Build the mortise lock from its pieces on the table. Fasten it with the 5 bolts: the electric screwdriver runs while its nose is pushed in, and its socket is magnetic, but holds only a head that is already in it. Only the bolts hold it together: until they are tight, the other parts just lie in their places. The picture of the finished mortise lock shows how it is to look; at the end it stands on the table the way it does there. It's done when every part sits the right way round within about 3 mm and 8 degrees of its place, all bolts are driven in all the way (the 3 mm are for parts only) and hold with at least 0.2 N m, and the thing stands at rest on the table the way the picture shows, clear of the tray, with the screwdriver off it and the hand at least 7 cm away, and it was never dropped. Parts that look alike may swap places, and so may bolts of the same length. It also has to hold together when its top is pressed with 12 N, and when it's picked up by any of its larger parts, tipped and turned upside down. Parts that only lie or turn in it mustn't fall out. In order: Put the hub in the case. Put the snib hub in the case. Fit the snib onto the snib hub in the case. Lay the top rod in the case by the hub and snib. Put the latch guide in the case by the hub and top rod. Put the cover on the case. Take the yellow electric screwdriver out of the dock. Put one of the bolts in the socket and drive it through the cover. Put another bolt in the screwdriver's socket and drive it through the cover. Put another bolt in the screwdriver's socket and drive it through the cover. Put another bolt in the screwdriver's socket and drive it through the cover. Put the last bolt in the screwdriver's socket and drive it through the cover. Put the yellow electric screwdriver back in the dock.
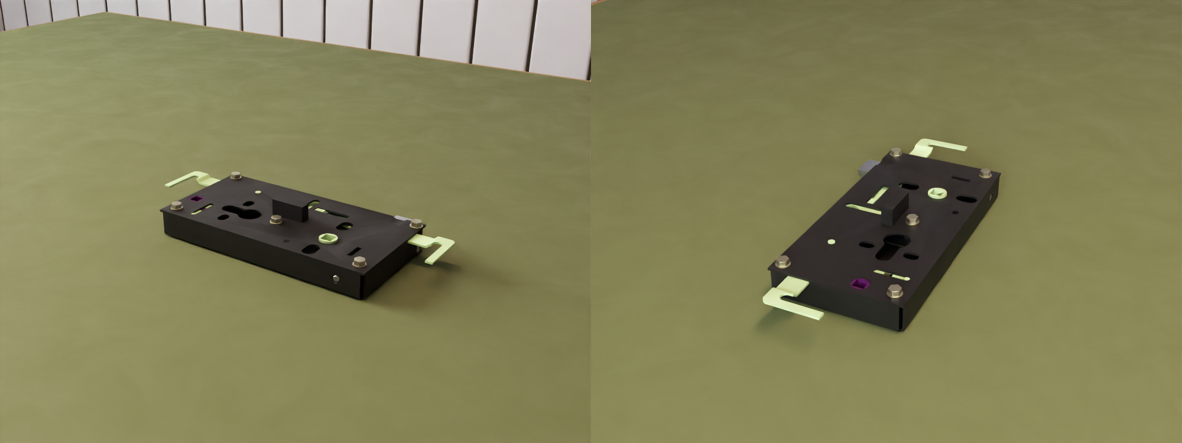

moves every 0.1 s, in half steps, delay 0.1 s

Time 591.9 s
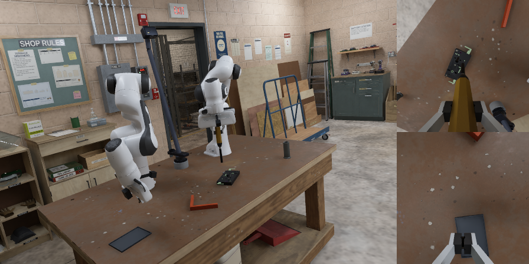C512 R425626537519594529553514417003e409505617 L512587625501600501400501497028e545509737

R559454556539560507500 L436476423
R559462556541560510500 L446486433
R559468556542558512500 L455494446
R560474558545554515500 L468504461
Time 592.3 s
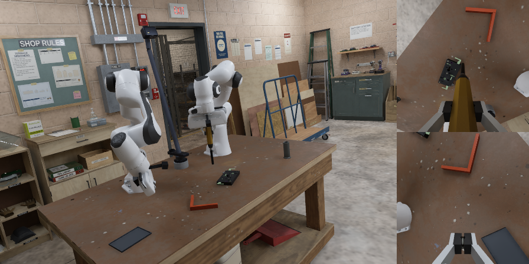C512 R438618549529585544511543410003e408503622 L500584610501600501400501497028e542519722

R561480555546554517500 L478508476
R562486557547552518500 L492510489e502514486
R562488557548550520500 L498508497
R562494557550546523500 L500504500
